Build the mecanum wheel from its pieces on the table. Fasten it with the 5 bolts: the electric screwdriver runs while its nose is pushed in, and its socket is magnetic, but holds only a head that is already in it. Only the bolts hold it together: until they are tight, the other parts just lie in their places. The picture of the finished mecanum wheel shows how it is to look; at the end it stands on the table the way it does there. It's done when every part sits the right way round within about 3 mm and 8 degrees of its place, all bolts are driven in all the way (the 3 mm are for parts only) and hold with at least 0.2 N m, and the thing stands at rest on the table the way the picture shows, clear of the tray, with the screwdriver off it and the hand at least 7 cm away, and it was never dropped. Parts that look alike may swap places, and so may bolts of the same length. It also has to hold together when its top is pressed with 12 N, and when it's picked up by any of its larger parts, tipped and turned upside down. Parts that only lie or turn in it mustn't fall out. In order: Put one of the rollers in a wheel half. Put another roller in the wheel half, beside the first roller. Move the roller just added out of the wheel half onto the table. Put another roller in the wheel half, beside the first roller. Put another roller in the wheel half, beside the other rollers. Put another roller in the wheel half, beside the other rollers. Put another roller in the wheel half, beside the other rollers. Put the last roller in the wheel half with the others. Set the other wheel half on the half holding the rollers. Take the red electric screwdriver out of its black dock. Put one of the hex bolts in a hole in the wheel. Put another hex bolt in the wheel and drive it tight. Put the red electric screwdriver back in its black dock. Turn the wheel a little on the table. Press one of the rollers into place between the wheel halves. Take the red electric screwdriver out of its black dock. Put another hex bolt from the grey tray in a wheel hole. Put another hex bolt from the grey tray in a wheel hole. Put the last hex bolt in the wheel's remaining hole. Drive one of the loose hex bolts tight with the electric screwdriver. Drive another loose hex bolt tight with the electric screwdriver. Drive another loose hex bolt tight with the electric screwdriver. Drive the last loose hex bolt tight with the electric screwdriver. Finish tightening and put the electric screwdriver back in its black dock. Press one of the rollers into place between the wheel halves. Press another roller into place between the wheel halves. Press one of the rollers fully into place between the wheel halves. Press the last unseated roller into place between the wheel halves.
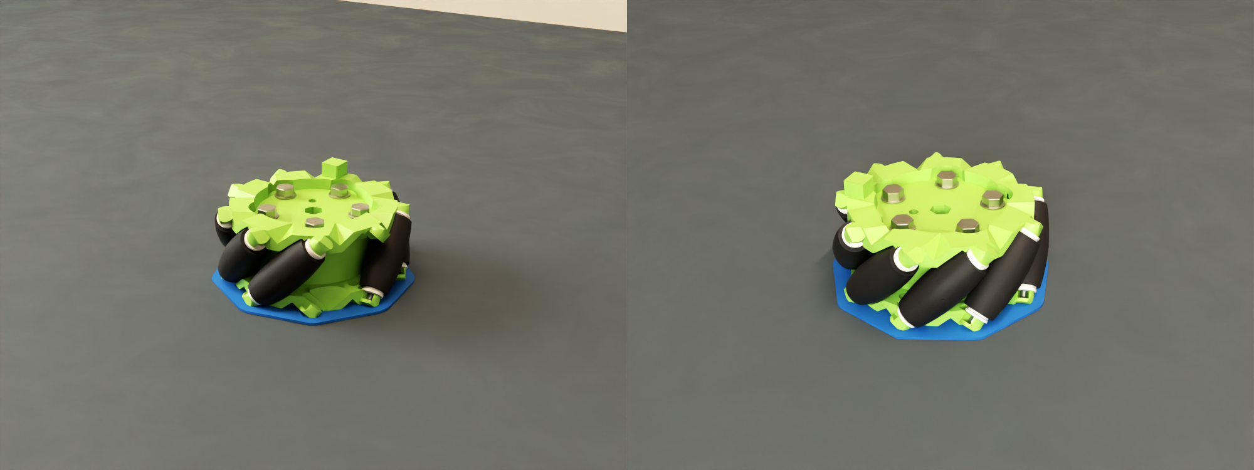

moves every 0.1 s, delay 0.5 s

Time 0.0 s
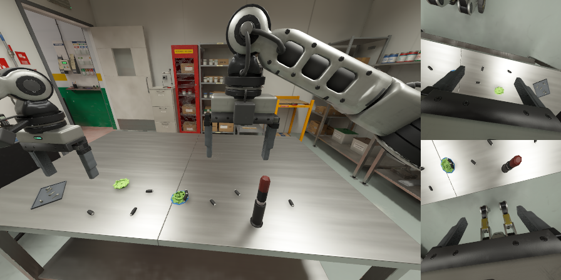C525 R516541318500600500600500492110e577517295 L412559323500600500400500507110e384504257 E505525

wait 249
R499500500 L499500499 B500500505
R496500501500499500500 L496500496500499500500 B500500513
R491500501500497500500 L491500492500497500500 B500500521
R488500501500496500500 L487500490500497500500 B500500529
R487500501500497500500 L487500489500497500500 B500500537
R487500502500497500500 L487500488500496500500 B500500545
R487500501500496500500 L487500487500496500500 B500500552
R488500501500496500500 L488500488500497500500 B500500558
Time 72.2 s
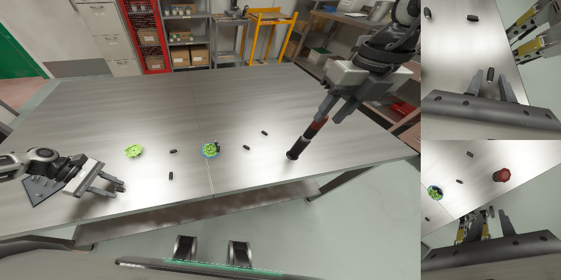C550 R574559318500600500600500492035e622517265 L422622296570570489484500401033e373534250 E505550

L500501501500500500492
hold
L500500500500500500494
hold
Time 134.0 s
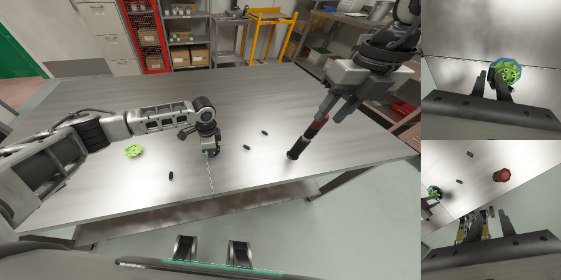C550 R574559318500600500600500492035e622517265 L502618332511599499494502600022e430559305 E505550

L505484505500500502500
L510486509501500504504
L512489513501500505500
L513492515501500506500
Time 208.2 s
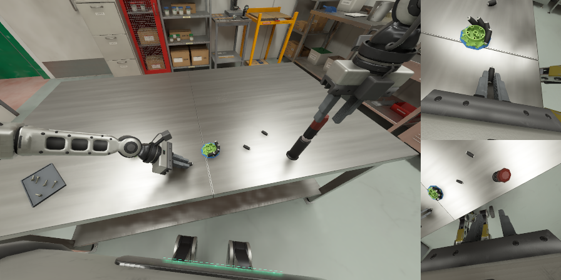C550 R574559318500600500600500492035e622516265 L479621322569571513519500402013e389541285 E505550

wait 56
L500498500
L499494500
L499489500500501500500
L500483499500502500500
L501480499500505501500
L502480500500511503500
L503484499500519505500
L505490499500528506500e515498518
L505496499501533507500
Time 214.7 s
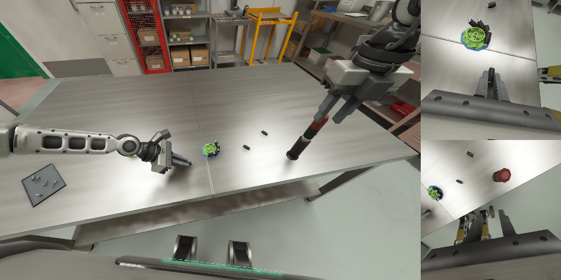C550 R574559318500600500600500492035e622516265 L479619322569571513519500402013e388539284 E505550

L505499499502536507500
L503500500503537508500
L503500501504537508500e534496528
L502499502505537507500
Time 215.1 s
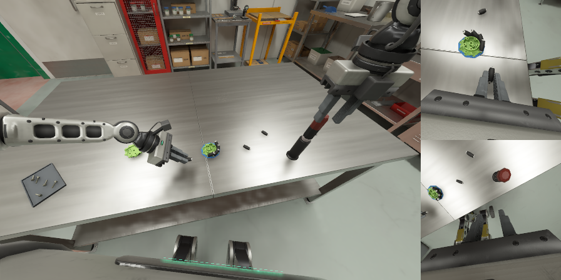C550 R574559318500600500600500492035e622516265 L479611321568574502503501400013e388537285 E505550

L502499502506538506500
L502499503507538505500
L501500504507537504500e533493516
L502499506508537503500
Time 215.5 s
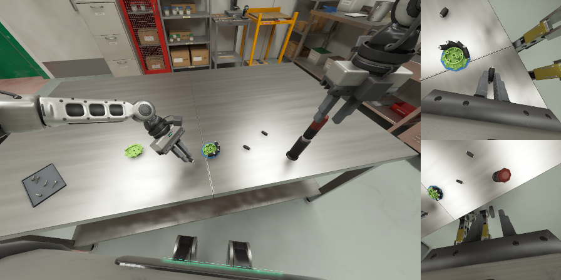C550 R574560318500600500600500492035e622516265 L481610321553580472452501412013e399537296 E505550

L502499506509537502500
L503499506509537501500
L504499507508537500500
L505499507508537498500e518492505
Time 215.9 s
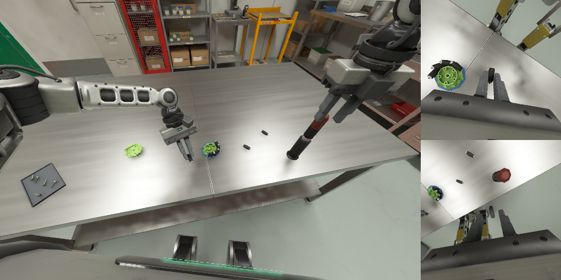C550 R574559318500600500600500492035e622516265 L482609322524587457413501451013e414535306 E505550

L505499508508537497500
L506499508508537496500
L506500507507537495500
L507498507506537494500
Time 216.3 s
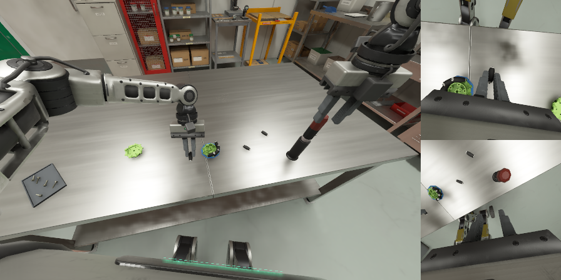C550 R574560318500600500600500492035e622517265 L483609324499593462400500504013e425533310 E505550

L507498507505537494500e500494500
Re500504500 L508498507504537493500
L509499507503538492500e496497499
Re499503500 L508499507502537492500
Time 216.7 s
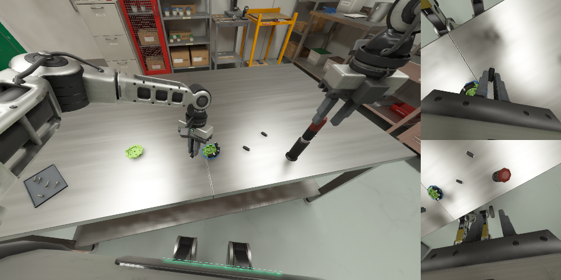C550 R574561318500600500600500492035e622517265 L485610328485597478417500556013e431532312 E505550

L509497507501537492500e494498499
L509500505500537492500
L510497505499537492500
R500500500 L508501503498535492500
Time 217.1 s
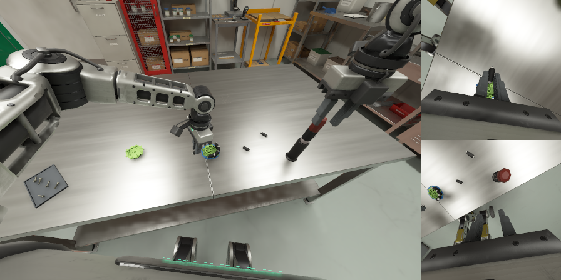C550 R574561318500600500600500492035e622517265 L489609331488599496466500594013e430530312 E505550

L506504503497530493500
L504509502498523495500
L503514501499515497500e504507501
L502517500500508499500
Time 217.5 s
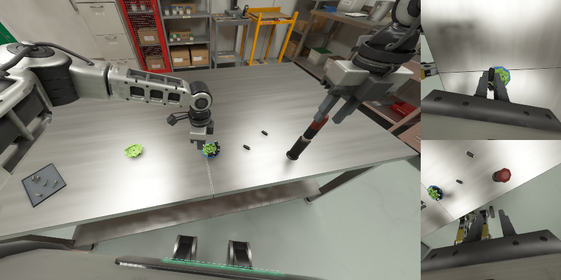C550 R574559318500600500600500492035e622517265 L492607333498600500514500599013e429529311 E505550

L501516500
L500512499
L500508500
L500504501500500500500
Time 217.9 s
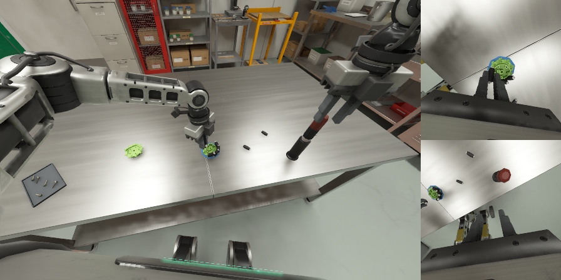C550 R574559318500600500600500492035e622517265 L495610335508600496558499582013e428533311 E505550

hold
hold
hold
hold
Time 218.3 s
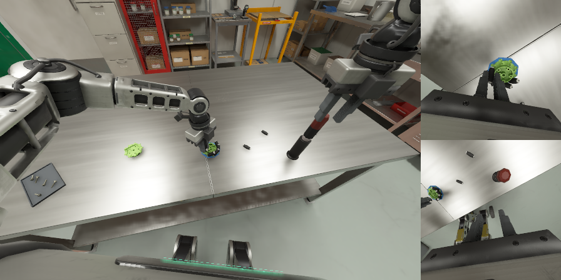C550 R574559318500600500600500492035e622516265 L495615335508600495561499579013e429535311 E505550

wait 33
L500501499
L500503499499500500500
L500504499
L501503500
L501502500
L500502500
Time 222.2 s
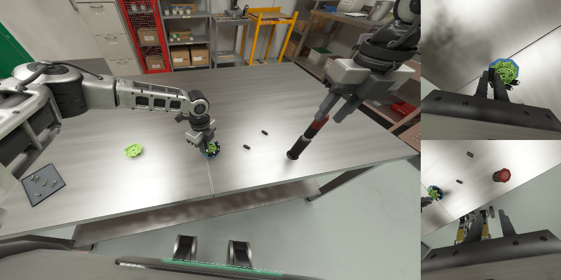C550 R574559318500600500600500492035e622516265 L495616335508600495561499579013e429536311 E505550

L500502500
L499502500
hold
hold
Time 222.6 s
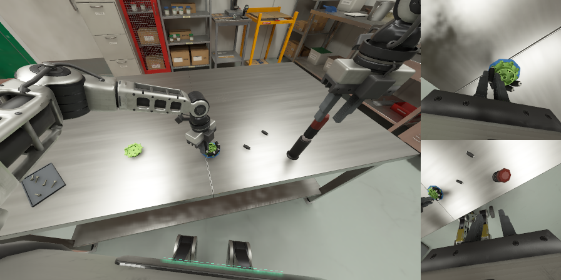C550 R574559318500600500600500492035e622516265 L496617335508600494561500579013e429537311 E505550

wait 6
L500501500
L501501500499500500500
L501501499498500498500
L501501499497500496500
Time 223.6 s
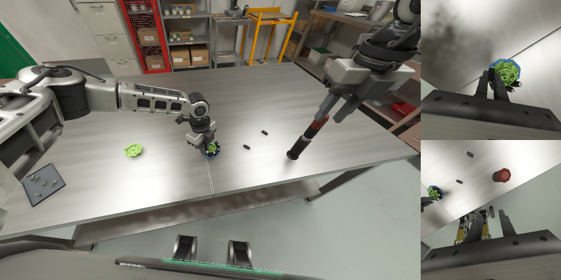C550 R574559318500600500600500492035e622516265 L496618334508600494561500579013e429537311 E505550

L501501500497500495500
L501501500497500496500
hold
L501502499
L500502499500500501500
L500503500501499502500
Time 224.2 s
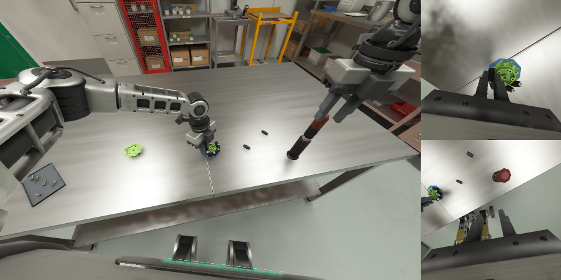C550 R574559318500600500600500492035e622516265 L496618334511599492561500579013e429538311 E505550

L500503501501499503500
L500503501501499503500
hold
hold
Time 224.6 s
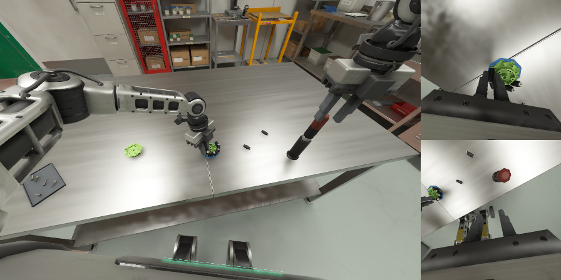C550 R574559318500600500600500492035e622516265 L496618334514598490561500579013e428539310 E505550

hold
hold
hold
hold
